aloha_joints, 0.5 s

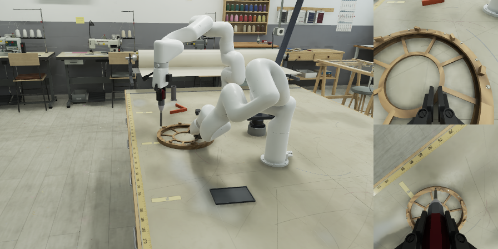R joints 14 12 16 104 -5 64 66, 530 -82 218, 1 -2 -100, -56 -83 0, 32. L joints -49 52 55 150 -70 -5 -26, 356 45 34, 0 -71 -70, -100 0 -1, 7. Camera 728 1462 645, -20 -91 -35, -98 21 2
[-0.853, 0.915, 0.964, 2.624, -1.225, -0.082, -0.452, 0.08, 0.243, 0.215, 0.275, 1.812, -0.088, 1.121, 1.146, 0.36]

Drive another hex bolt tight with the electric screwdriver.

[-0.841, 0.913, 0.951, 2.621, -1.224, -0.084, -0.449, 0.09, 0.238, 0.228, 0.270, 1.831, -0.091, 1.089, 1.140, 0.00]
